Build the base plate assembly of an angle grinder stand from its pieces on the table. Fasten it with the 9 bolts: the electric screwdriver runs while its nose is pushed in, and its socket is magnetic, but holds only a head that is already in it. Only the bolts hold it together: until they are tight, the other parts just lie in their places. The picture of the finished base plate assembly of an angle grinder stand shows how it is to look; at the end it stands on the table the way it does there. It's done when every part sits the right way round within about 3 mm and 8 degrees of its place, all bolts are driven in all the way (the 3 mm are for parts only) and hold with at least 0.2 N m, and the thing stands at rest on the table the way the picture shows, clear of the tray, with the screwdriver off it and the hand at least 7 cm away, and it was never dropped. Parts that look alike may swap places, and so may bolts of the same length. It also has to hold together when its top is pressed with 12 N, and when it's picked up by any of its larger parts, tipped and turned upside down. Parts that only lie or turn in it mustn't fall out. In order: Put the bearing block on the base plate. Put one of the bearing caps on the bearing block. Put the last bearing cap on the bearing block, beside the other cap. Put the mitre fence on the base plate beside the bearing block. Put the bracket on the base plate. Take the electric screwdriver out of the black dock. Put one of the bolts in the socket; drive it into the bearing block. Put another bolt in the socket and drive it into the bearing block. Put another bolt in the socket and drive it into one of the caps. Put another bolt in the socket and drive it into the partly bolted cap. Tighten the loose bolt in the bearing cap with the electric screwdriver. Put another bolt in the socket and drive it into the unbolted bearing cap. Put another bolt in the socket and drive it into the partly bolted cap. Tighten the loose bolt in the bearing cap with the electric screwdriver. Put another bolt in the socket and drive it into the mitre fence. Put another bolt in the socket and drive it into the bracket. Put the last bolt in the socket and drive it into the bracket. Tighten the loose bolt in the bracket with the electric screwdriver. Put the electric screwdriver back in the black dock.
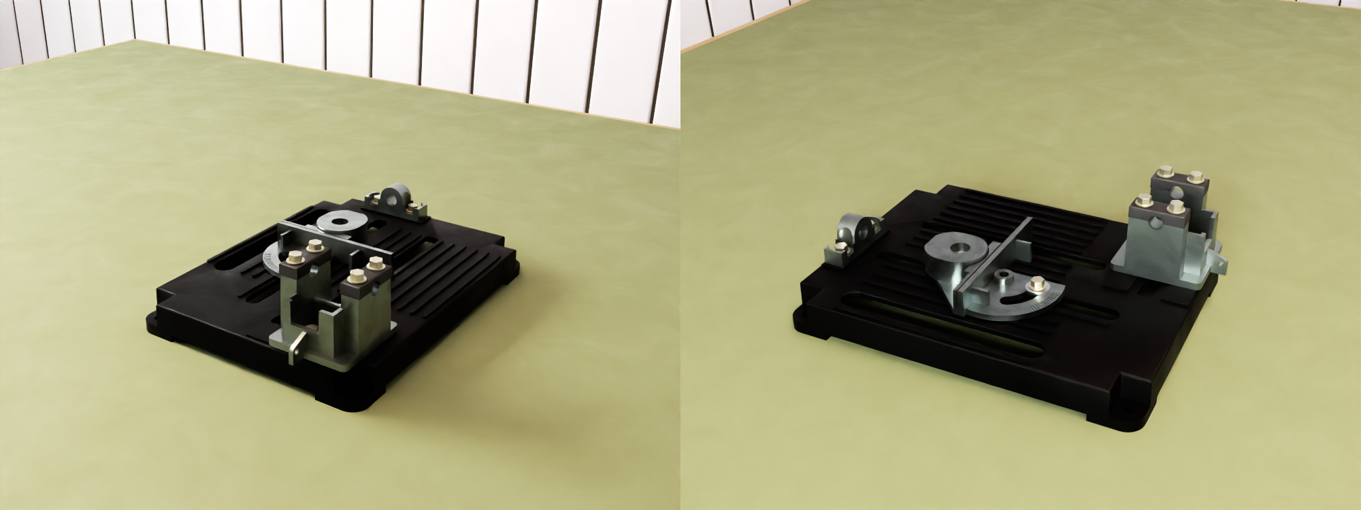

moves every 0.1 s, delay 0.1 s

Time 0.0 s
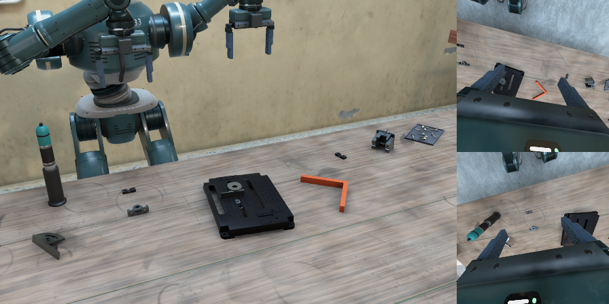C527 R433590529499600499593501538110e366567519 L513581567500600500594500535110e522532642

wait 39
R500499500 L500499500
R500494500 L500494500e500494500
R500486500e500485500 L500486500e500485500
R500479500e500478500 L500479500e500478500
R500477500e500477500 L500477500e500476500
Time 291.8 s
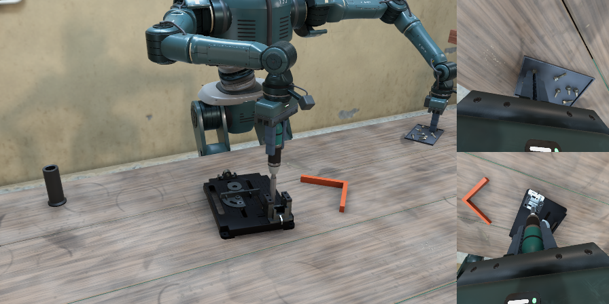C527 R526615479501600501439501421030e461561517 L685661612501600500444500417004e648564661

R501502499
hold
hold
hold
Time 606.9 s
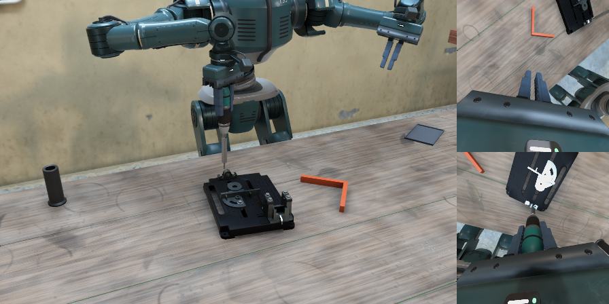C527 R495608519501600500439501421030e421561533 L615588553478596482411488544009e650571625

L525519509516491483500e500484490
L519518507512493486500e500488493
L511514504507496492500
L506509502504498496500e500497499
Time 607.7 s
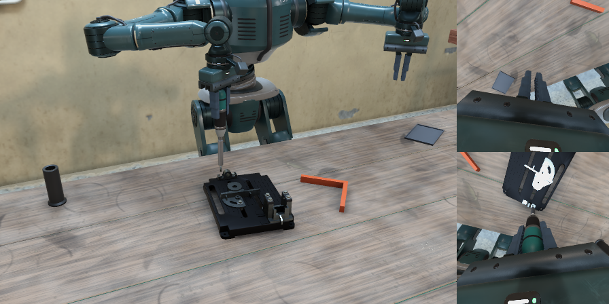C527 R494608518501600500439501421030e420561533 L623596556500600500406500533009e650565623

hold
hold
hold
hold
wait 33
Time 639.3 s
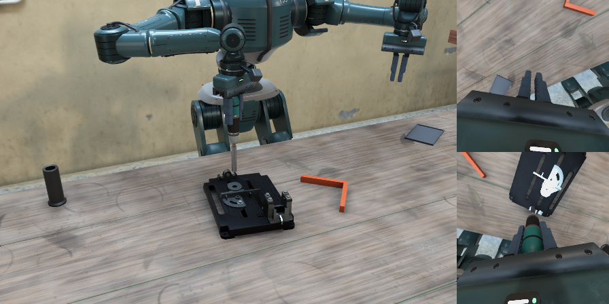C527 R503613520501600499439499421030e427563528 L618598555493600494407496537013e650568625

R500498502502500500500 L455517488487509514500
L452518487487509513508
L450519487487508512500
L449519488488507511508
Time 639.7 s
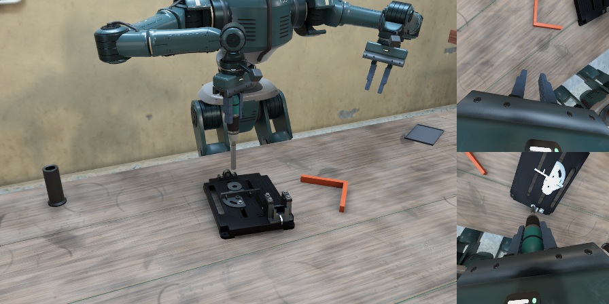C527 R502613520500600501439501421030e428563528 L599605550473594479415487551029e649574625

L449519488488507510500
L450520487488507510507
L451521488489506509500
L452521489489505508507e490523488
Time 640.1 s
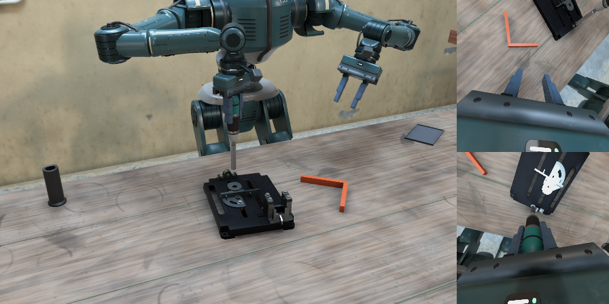C527 R502613520500600501439501421030e427563528 L578614545457584467423484561044e646584621

L452520489488505508500
L452520489488505508507
L452519489488505508500
L452519489488505508507
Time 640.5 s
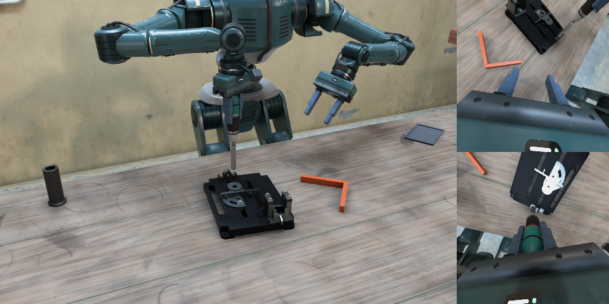C527 R502613520500600501439501421030e427563528 L560621541446574459428486568058e642592617

L453519489487504508500
L453520488487504508504
L453520486486504508500
L455521485486504508500e470529493
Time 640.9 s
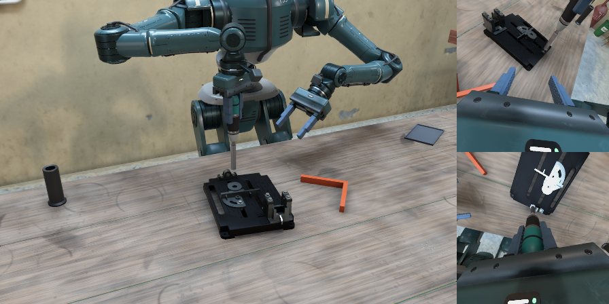C527 R502613520500600501439501421030e428563528 L538630535434557450436492576069e628609612

L458522486486503507500
L462521488487502507500
L468519490490502505500
L476515491493501503504
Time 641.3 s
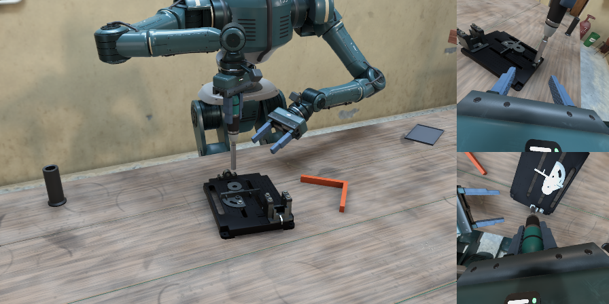C527 R502613520500600501439501421030e428563528 L520639530427539444439499580069e616619610

L485509494496501502500
L492505497498500501497
hold
hold
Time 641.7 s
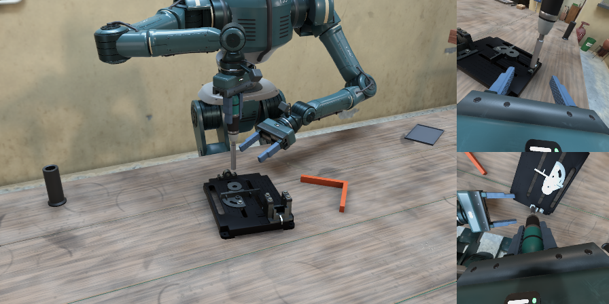C527 R502613520500600501439501421030e428563528 L515642528425534443440502580070e612621609

hold
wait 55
R499501501
R499502501
R499503500
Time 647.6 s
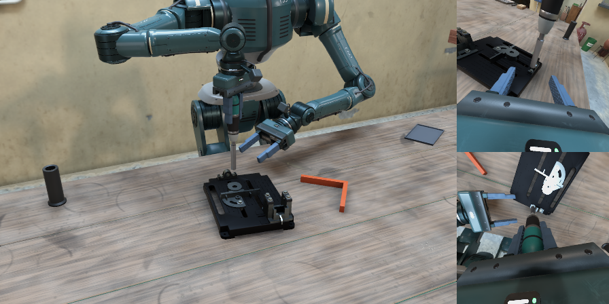C527 R502613521500600501439501421030e427564528 L515642528425534443440502580070e612621609

R500503500
R500503500
R500503500
R500503500
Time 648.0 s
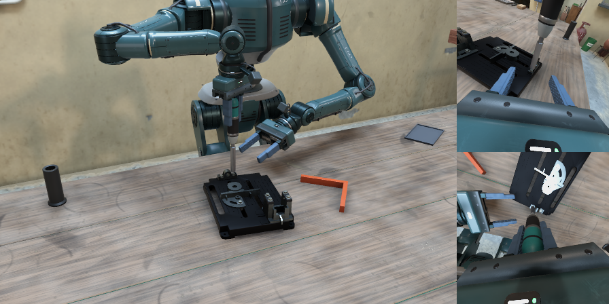C527 R502615521500600501439501421030e427564528 L515642528425534443440502580070e612621609

R500502500
hold
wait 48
R500500500
R500501500
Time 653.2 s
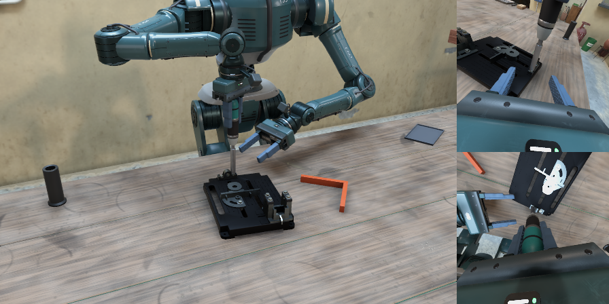C527 R502616520500600501439501421030e427565528 L515642528425534443440502580070e612621609

R500502500
R500503500
R500504500
R500505500
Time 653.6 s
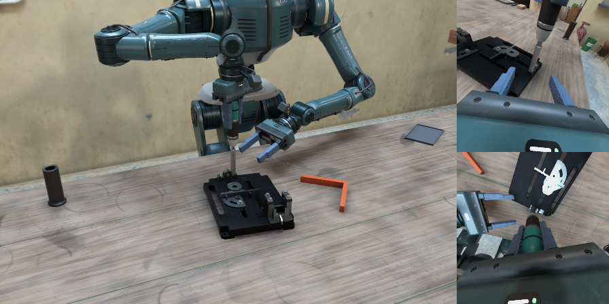C527 R502617520500600501439501421030e427565529 L515642528425534443440502580070e612621609

R500505500
hold
hold
hold
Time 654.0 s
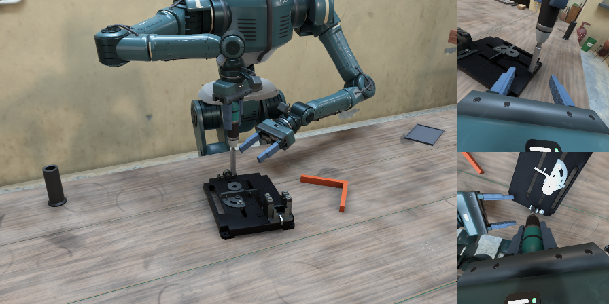C527 R502618520500600501439501421030e427565528 L515642528425534443440502580070e612621609

hold
R499500500
R499499500
hold
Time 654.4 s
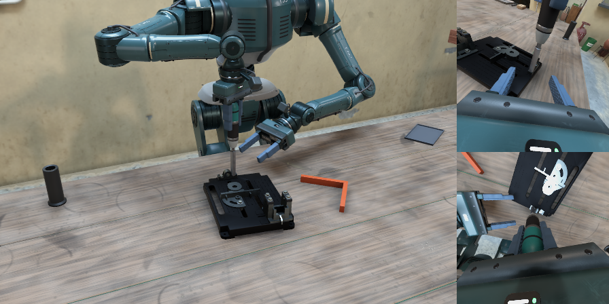C527 R502618520501600501439501421030e427565529 L515642528425534443440502580070e612621609

hold
R500499500
hold
R500499500500500501500
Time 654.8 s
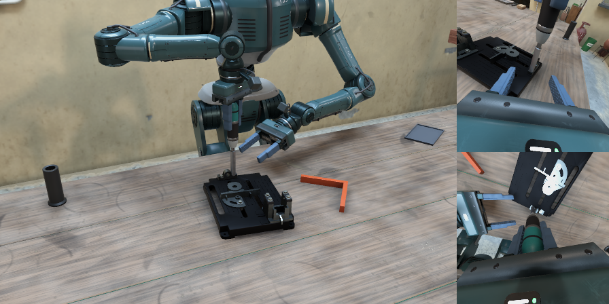C527 R502618520501600501439501421030e427565529 L515642528425534443440502580070e612621609

hold
hold
hold
hold
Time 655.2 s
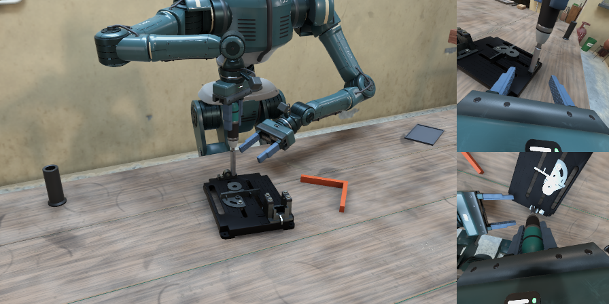C527 R502618520500600501439501421030e427565529 L515642528425534443440502580070e612621609

hold
hold
hold
hold
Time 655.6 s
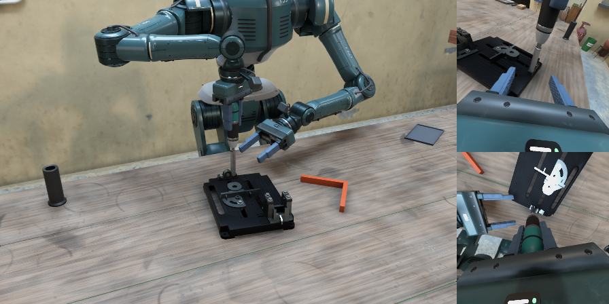C527 R502618520500600501439501421030e427565529 L515642528425534443440502580070e612621609

hold
hold
hold
hold
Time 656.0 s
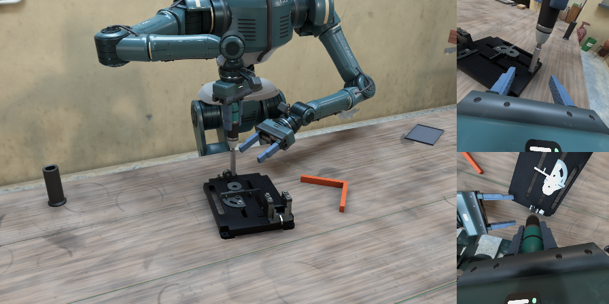C527 R502618520500600501439501421030e427565529 L515642528425534443440502580070e612621609

hold
hold
hold
hold
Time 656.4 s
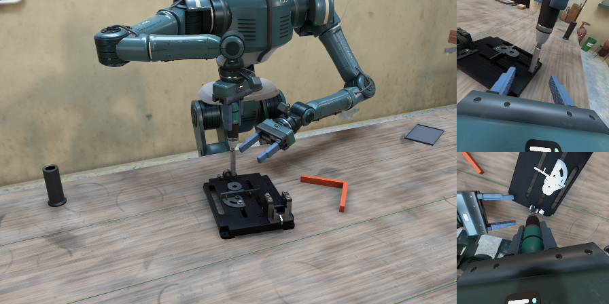C527 R502618520500600501439501421030e427565529 L515642528425534443440502580070e612621609

hold
hold
hold
hold
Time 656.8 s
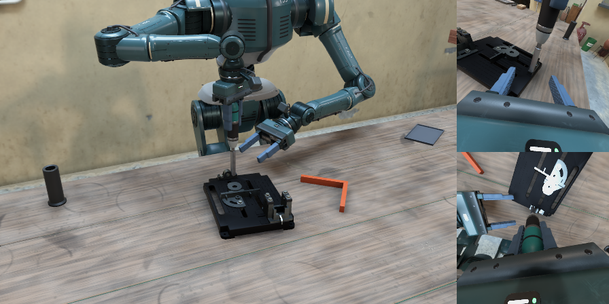C527 R502618520500600501439501421030e427565529 L515642528425534443440502580070e612621609

hold
hold
hold
hold
